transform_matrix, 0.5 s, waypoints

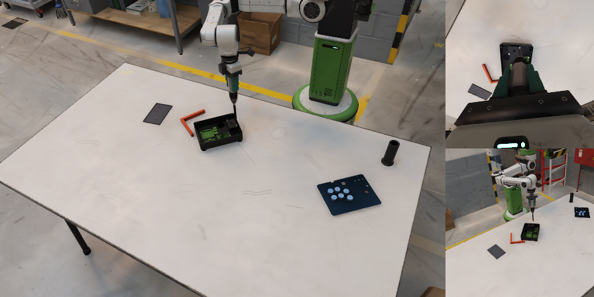R 654 -220 1034, -1 1 -100, 53 85 0, 33. Base. Camera 1652 381 1897, -57 -39 -73, -49 87 -9
matrix: -0.846 0.533 -0.005 0.654 0.533 0.846 0.006 -0.220 0.008 0.002 -1.000 1.034; gripper: 0.033
base: 0.000 0.000 0.000

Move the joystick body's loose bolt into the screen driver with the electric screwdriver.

matrix: -0.641 0.767 -0.004 0.653 0.767 0.641 0.007 -0.220 0.008 0.002 -1.000 1.032; gripper: 0.000
